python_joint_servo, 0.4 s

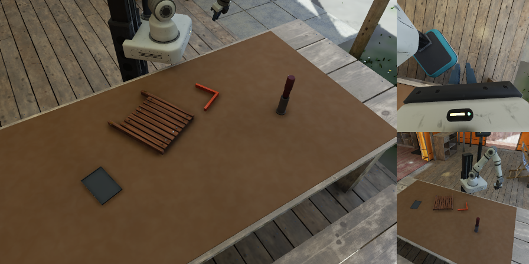R joints -37 25 134 36 35 -145, 288 269 873, -32 19 -93, 50 86 0, 13. Torso joints 495. Base. Camera 534 -1339 1849, -13 61 -78, 98 21 1
arm.servo_j([-0.654, 0.438, 2.332, 0.633, 0.610, -2.527])
arm.gripper.move(0.013)
torso.move(0.495)
base.move(0.000, 0.000, 0.000)

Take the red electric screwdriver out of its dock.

arm.servo_j([-0.695, 0.435, 2.340, 0.635, 0.606, -2.530])
base.move(0.033, 0.002, -0.057)
